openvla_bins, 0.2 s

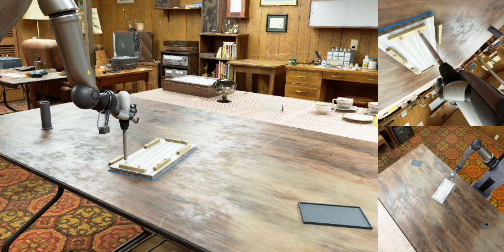R -137 -32 1062, 92 10 38, -40 14 91, 0, tips 31 55 85, 16 30 60, 5 28 61, -8 28 59. Base. Camera 438, 1 -96 -27

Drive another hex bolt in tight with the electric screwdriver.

128 129 129 128 128 128 0 128 128 128 128 128 128 128 128 128 128 128 128 128 128 128
